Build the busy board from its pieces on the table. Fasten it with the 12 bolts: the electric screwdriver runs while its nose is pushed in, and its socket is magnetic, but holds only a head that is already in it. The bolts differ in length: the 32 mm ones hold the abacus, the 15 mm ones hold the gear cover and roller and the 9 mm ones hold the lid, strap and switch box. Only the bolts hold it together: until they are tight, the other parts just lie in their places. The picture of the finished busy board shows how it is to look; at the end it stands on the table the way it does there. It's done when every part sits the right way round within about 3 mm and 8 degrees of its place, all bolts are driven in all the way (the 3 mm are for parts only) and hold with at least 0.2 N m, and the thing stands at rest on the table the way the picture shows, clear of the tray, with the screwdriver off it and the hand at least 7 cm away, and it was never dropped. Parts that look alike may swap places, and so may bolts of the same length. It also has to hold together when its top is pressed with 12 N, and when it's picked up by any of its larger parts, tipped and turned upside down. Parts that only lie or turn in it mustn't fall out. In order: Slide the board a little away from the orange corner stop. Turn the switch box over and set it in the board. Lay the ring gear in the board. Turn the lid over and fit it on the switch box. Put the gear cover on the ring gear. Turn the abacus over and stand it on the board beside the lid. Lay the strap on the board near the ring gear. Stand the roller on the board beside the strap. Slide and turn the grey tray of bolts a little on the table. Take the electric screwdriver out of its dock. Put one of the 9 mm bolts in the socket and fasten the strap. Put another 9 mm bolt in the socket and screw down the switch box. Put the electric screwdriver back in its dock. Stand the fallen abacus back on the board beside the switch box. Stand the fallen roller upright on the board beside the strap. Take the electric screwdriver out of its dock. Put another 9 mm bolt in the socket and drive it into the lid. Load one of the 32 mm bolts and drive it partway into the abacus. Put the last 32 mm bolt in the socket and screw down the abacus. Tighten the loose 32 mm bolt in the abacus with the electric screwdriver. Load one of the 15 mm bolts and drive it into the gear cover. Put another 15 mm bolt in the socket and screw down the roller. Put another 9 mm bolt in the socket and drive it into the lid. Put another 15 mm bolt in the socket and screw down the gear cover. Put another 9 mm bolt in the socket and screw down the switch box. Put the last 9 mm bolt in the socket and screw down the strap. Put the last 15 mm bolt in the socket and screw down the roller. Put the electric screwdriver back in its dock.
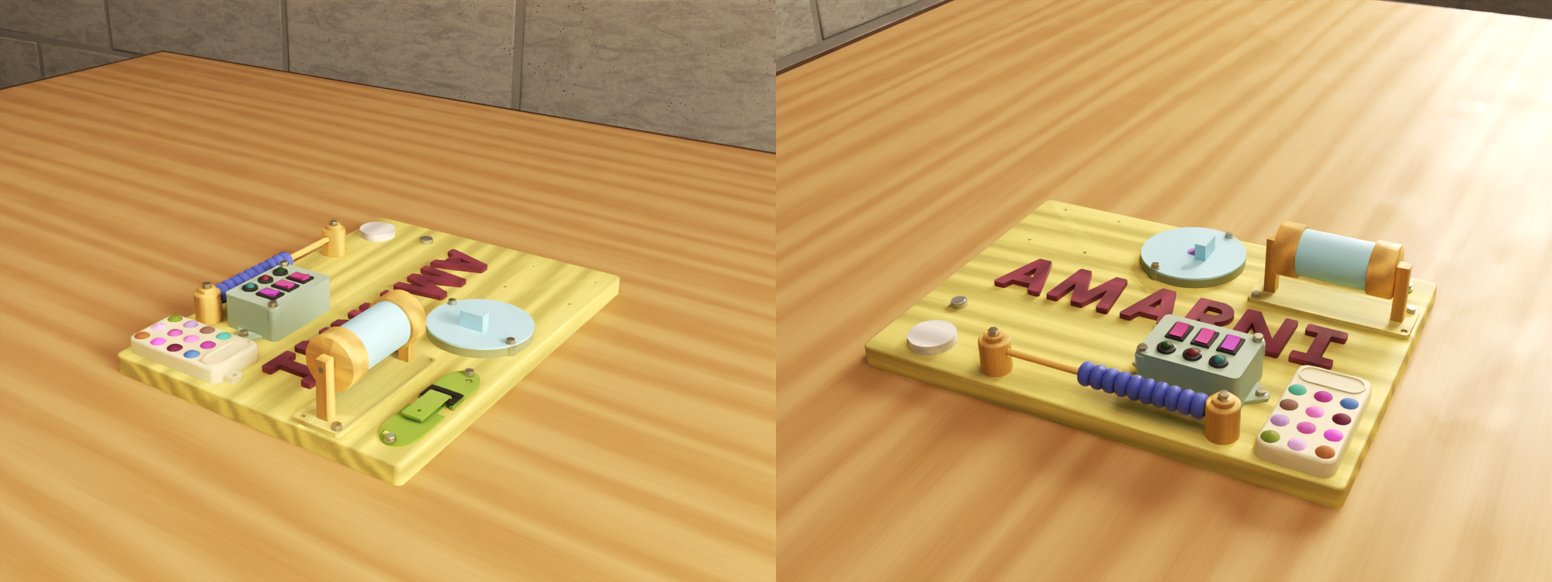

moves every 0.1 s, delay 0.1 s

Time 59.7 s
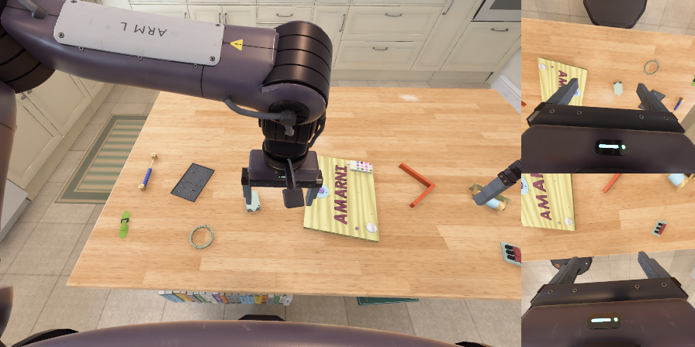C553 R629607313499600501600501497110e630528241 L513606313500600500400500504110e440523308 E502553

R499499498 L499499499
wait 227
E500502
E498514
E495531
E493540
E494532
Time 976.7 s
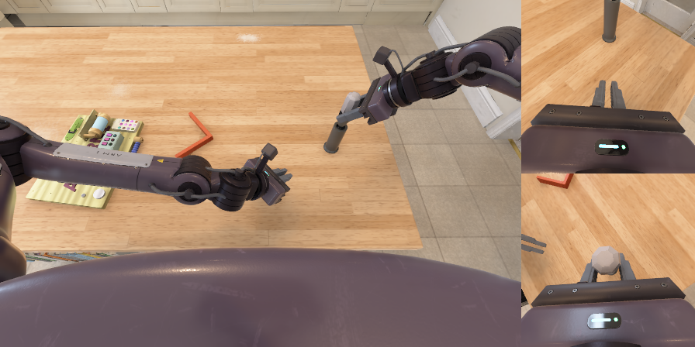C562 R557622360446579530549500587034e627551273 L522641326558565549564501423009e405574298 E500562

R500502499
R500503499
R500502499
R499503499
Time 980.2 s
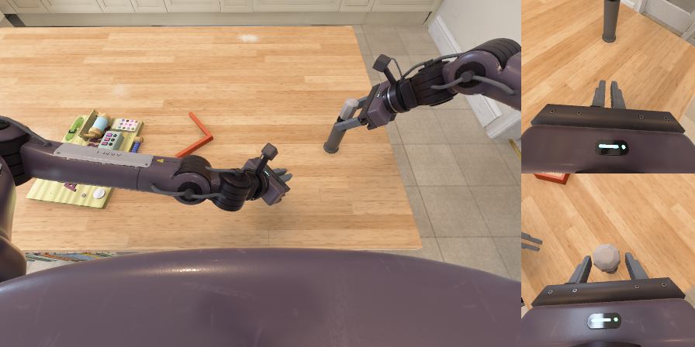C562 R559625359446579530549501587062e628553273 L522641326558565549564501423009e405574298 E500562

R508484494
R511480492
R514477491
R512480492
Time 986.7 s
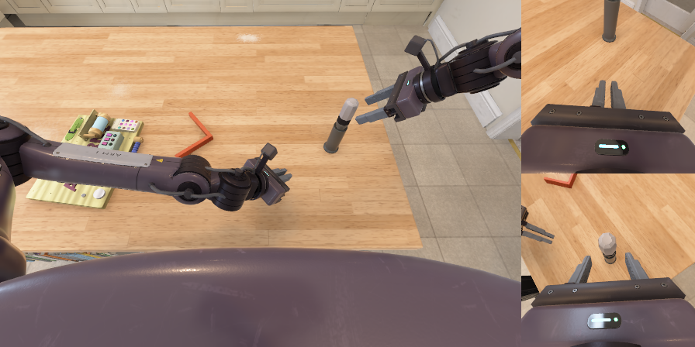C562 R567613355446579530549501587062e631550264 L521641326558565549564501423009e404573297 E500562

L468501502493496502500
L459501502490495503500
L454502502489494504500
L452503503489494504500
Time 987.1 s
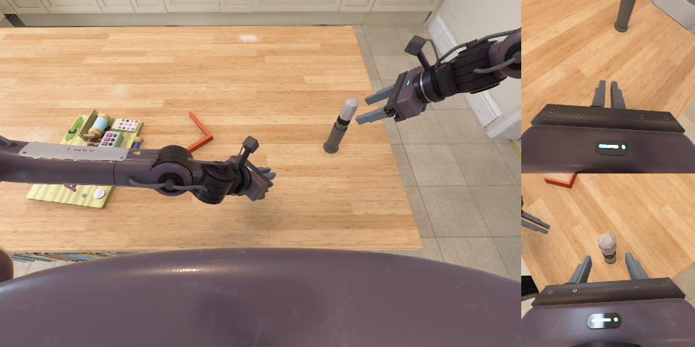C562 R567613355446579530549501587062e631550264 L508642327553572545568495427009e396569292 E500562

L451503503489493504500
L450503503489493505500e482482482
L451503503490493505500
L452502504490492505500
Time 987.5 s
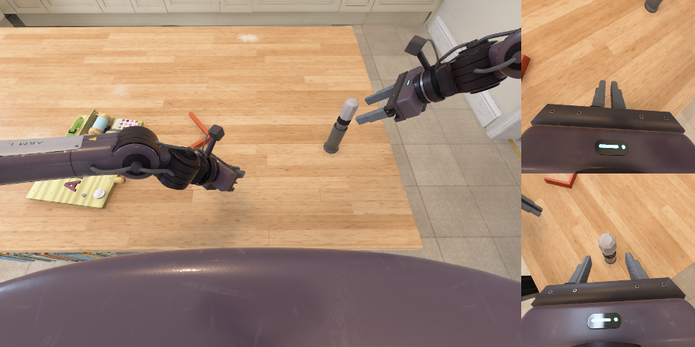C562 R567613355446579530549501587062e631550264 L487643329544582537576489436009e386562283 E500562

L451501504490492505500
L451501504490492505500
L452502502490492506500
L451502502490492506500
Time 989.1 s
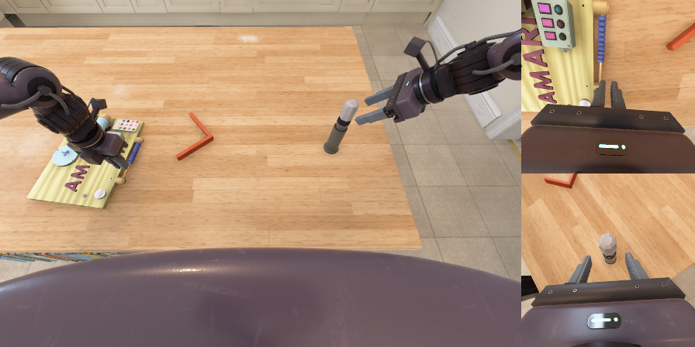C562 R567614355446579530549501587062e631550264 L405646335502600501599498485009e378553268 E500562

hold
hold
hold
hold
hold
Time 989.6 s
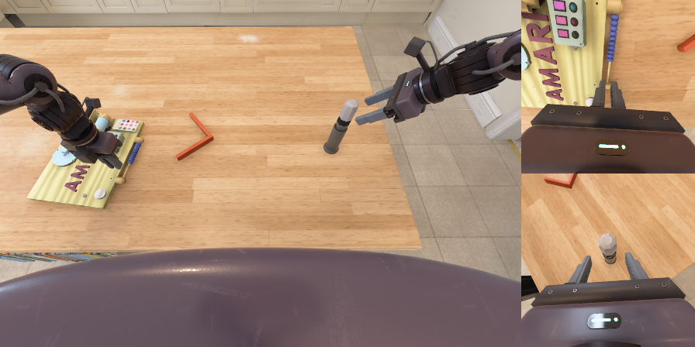C562 R567614355446579530549501587062e631550264 L402646335500600499599500487009e378553269 E500562

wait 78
L500500500
L500501501
L501504503
L501507506
L502510508501501501500
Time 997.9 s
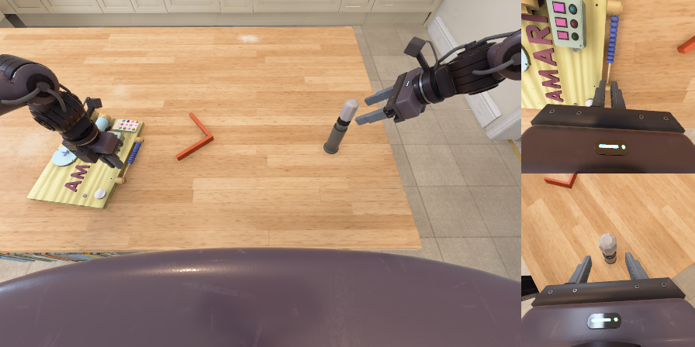C562 R567614355446579530549501587062e631550264 L402647336500600499599500487009e379553270 E500562

L502511507e506500512
Re499503502 L501510506
L500509503e504502508
Re499503502 L500508499
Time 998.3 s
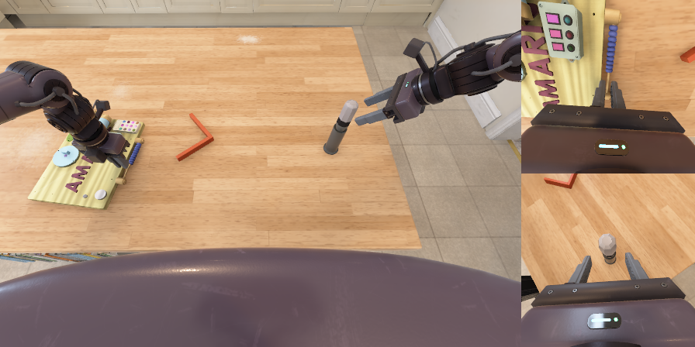C562 R567614355446579530549501587062e631549264 L402652339499600500599501486009e381554274 E500562

L500503500e502499504
Re499503503 L499503497
hold
L500501498
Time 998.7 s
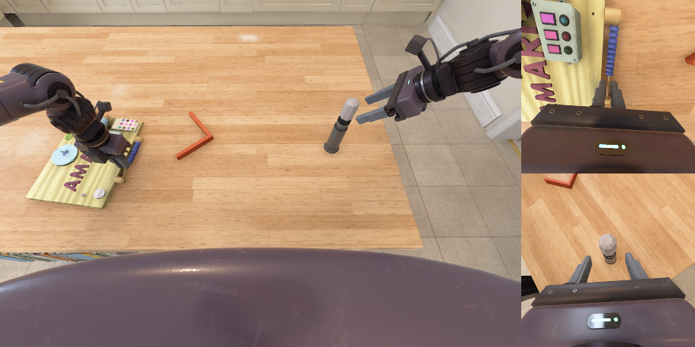C562 R567613355446579530549501587062e631549264 L402654340499600500599501486009e381554275 E500562

hold
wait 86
L500500499
L500501499
L501502499
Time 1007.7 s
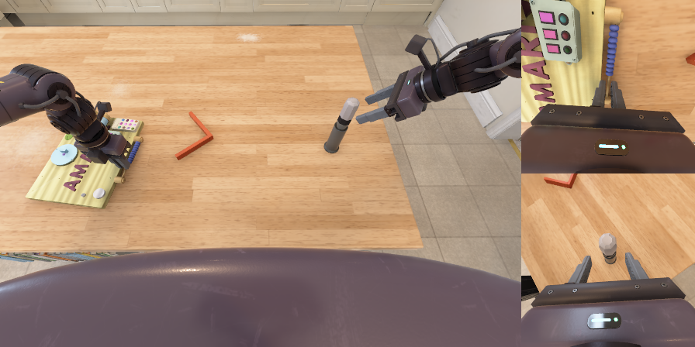C562 R567613355446579530549501587062e631549264 L402654339499600500599501486009e381554275 E500562

L502502499
L501502499
L501503499
L500503499
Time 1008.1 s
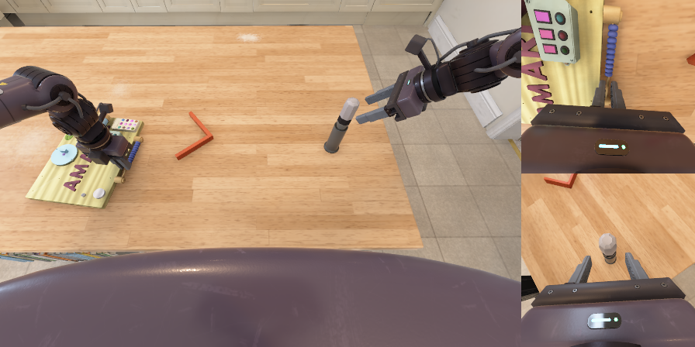C562 R567613355446579530549501587062e631549264 L403655339499600500599501486009e381554275 E500562

L500503499
L500503499
L500503499
hold
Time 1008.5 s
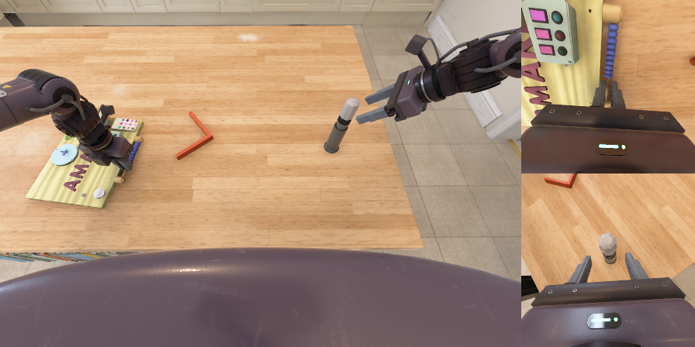C562 R567613355446579530549501587062e631549264 L403657339499600500599501486009e381555275 E500562

L500500500
hold
hold
hold
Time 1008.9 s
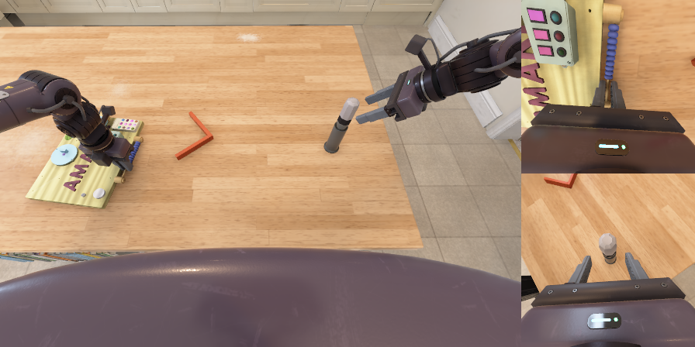C562 R567613355446579530549501587062e631549264 L403657340499600500599501486009e382555276 E500562

hold
hold
hold
hold
hold
L500500499500500500490
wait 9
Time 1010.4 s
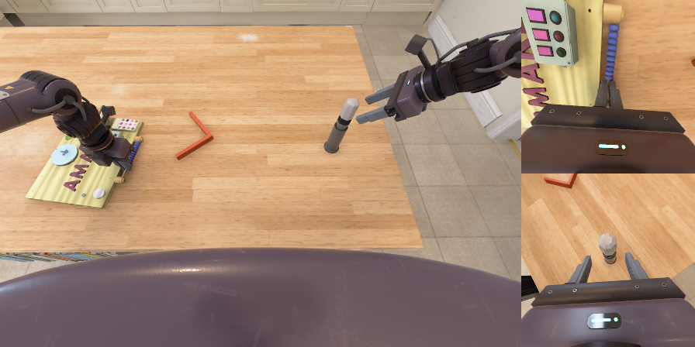C562 R567613355446579530549501587062e631549264 L403658340499600500599501486003e382555276 E500562

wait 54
R499497498501499499500 L501498499
R496494498503497499500 L501497499
R493489497505493498500 L502493499
R490484496507488496500 L503488498
R486480496510485495500 L507481498
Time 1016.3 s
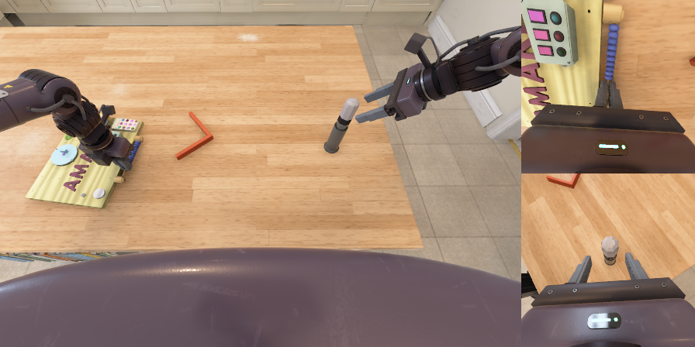C562 R566611354446578530545496589062e631549264 L403656339499600500599501486003e381555276 E500562

R484478496511484495497 L512476499499501498500
R483480495511483495507 L521475500499502496500
R481484495512483495490 L530477500498502493500
R478489495512484495500 L539479500498503491500e505494510
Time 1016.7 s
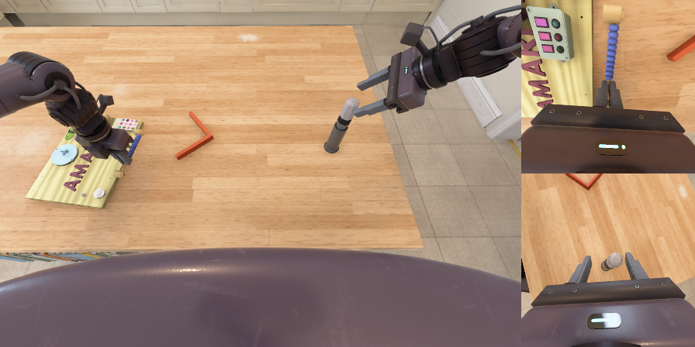C562 R559602353445578529521479596062e631547266 L409647340502600499599498485003e381552275 E500562

R474494493511484495492 L545483499498503489500
R472497493511484495500 L549484499497503488500
R472499493511485495488 L549484500497504487500
R471499493512484496500 L550483501498504487500
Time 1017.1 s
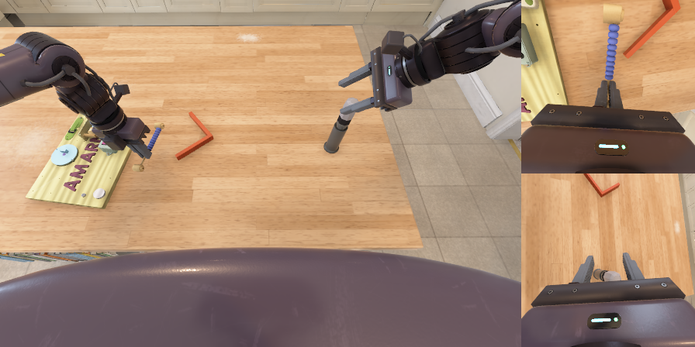C562 R548599351444577529495462592051e630546269 L428639340517598495597482481003e383551279 E500562

R472499493512484496495 L549483501498503488500
R473499493511485495500 L548483500498503488500
R472499492511485495496 L548482499499504487500e509499513
R472499492512485495500 L548482499499504487500
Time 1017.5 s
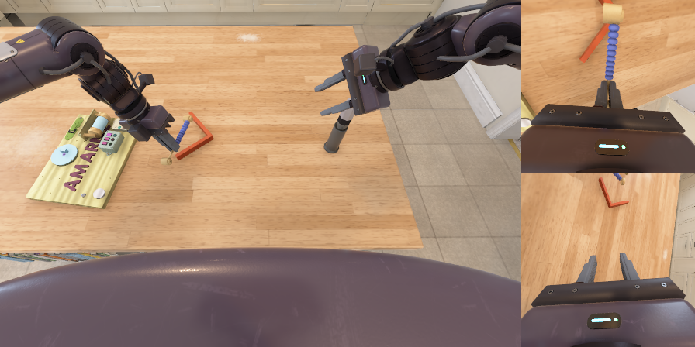C562 R536599349442576529471448580042e627546274 L449632341535593490590464477003e387552284 E500562

R472500492512485495496 L547482499499503487500
R473501492512484495500 L547483499499503487500
R474501493512484495500 L548481500499503487500
R475503493512485495500 L548480501499503487500
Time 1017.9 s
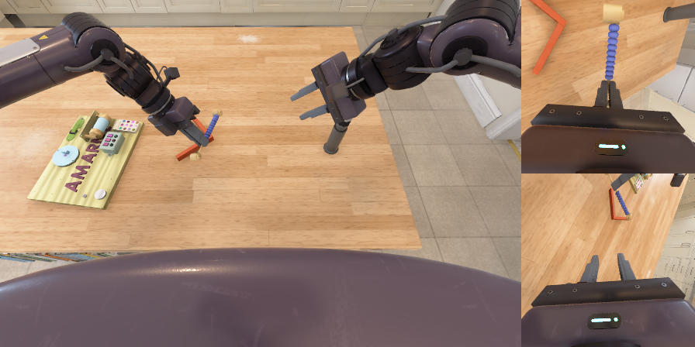C562 R523600346441576528449438560034e624546280 L470626341551585487580447473003e391554289 E500562

R476506493512484495500 L548480501499503487500
R478509494512485496500e489499514 L545482500500502488500
R481511496511486496503 L541485500500502489500
R485509496509489496500 L532488500500502491500
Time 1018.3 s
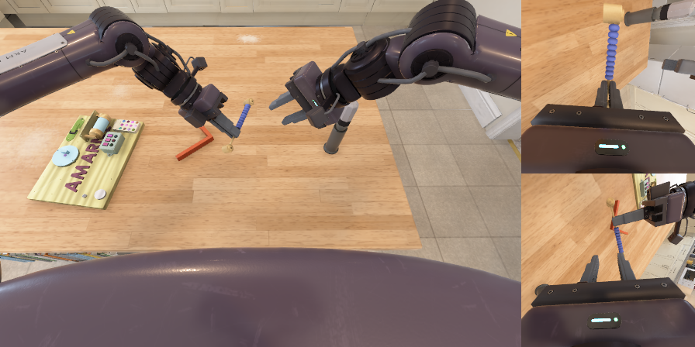C562 R513603344440575528433434534034e619546287 L491618341566574483568433471003e396557294 E500562

R490506497506493498500 L522492500500501494500
R494502498504496499500 L512495500500500496500
R498500499501498500503
R500499499500500500496 L500499499
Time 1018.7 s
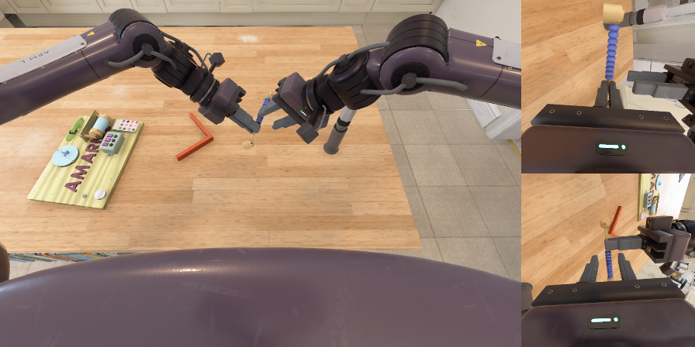C562 R508606343440574528427434519037e617546290 L502614342572567481560426470003e400560297 E500562

hold
hold
R500500499500500500506
hold
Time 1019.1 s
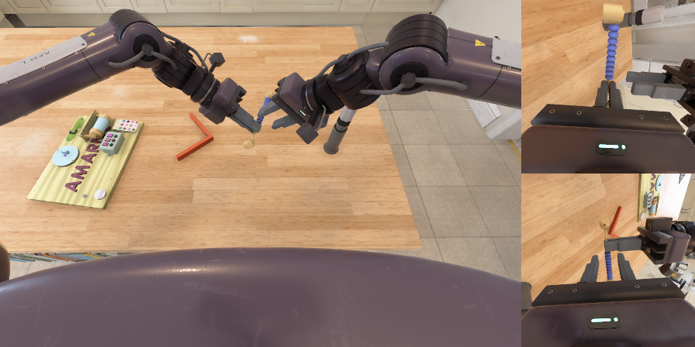C562 R508606343439574528427434519033e617546290 L502614342573566481560426470003e400560297 E500562

hold
R500499499
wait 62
R499501500
R498503502
R496506505
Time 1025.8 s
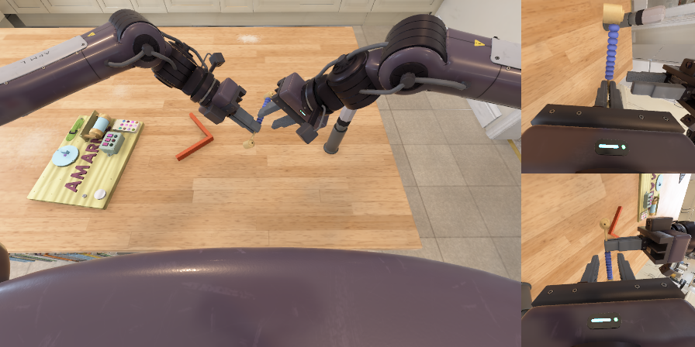C562 R507606343439574528427434519033e616546290 L502614342572566481560426470003e400560297 E500562

R494509508500500499500
R493510508
R493509506
R495507504500500500500
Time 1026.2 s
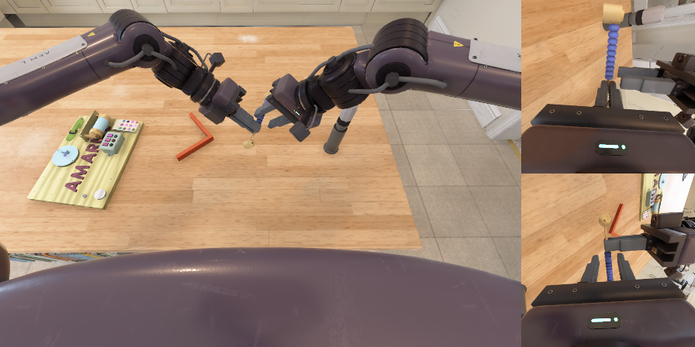C562 R505610346440575528427435519033e613547293 L502614342572566481560426470003e400560297 E500562

R495506502
R496506501
R496504500
R498502500
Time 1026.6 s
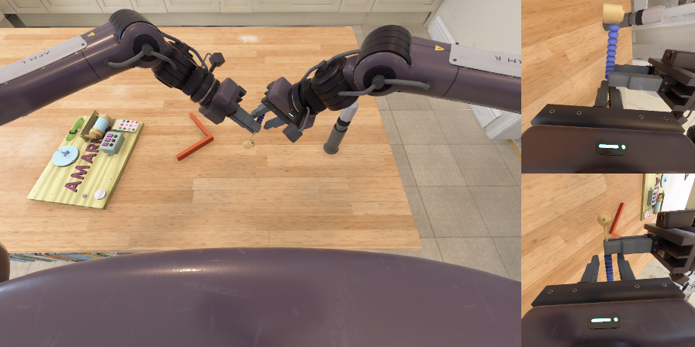C562 R503613348440575528427435519033e611549296 L502614342572566481560426470003e400560297 E500562

hold
R500499499
R500498499500500500467
hold
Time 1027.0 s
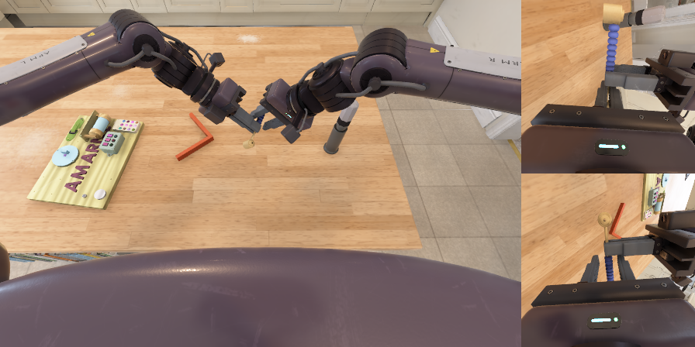C562 R502614348440575528427435519033e611549296 L502614342572566481560426470003e400560297 E500562

hold
R500500499
hold
hold
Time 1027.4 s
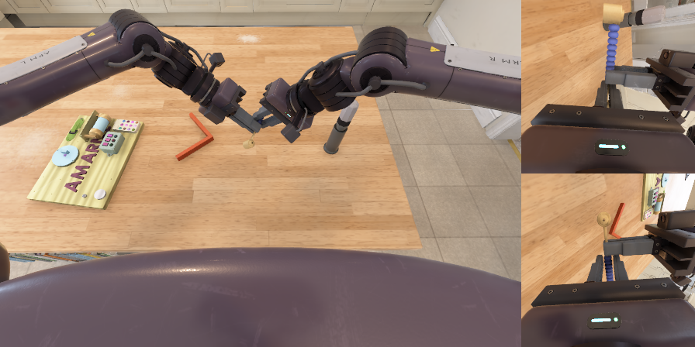C562 R502614348440575528427435519014e611549296 L502614342572566481560426470003e400560297 E500562

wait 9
L500499499500500500515
hold
hold
hold
hold
hold
hold
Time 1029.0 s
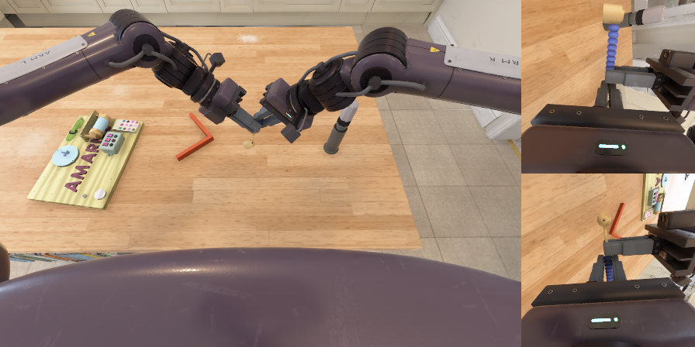C562 R502614348440575527427435519014e611549296 L502614342572566481560426470003e400560297 E500562

hold
hold
L498498499e500495501
L496495500
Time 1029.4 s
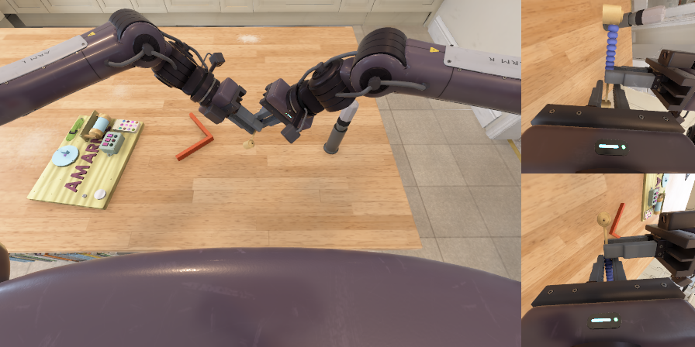C562 R502614348440575527427435519014e610549296 L502614342572566481560426470018e400560297 E500562

L491491502
L486487503
L483485503
L483484503
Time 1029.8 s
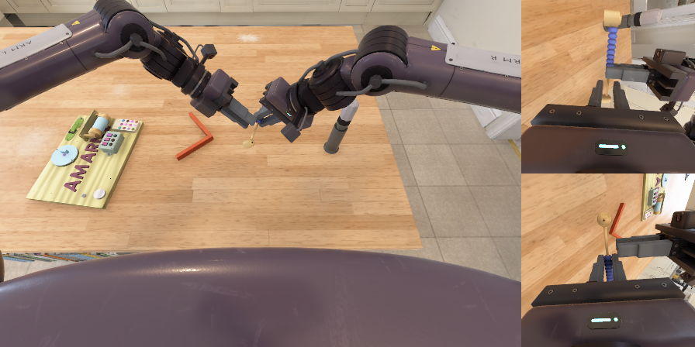C562 R502613348440575528427435519014e610549296 L497609343572566481560426470018e398556296 E500562

L487487502
L492490502
L496495500
hold
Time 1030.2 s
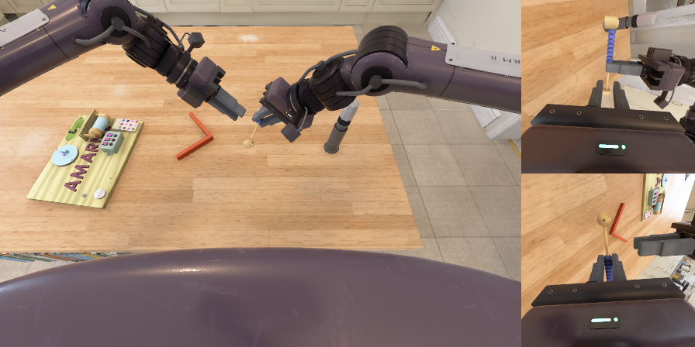C562 R502613348440575528427435519014e611549296 L492604345573566481560426470018e396553294 E500562

hold
hold
L501499499
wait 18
B500504500
B500511500
